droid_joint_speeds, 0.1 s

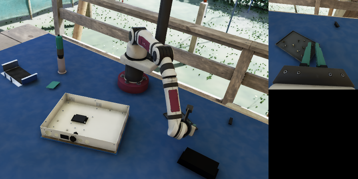R joints -49 74 63 8 106 -2, 126 395 26, -84 3 -53, 4 100 0, 14. Camera 969 546 768, -71 -39 -58, -54 84 9

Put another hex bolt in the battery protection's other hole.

[-0.03, 0.08, -0.04, 0.04, -0.05, 0.01, 0.83]
